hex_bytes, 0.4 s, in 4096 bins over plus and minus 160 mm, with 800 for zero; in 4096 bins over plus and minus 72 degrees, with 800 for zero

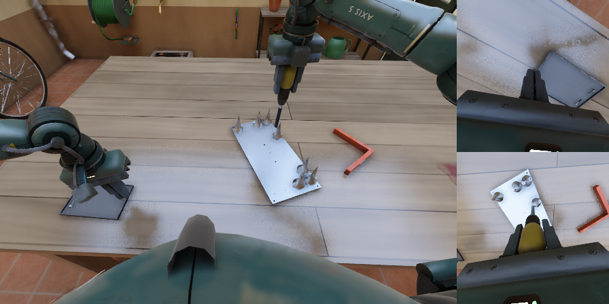R 148 279 469, 0 100 2, 99 -1 13, 35. L -255 426 244, 12 99 1, -97 12 -21, 2. Base. Camera 471, 0 75 66, 100 0 0

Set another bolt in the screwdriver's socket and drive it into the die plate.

68E61A6388F47FD807FE07CD57D7009658974A0FFF800800800
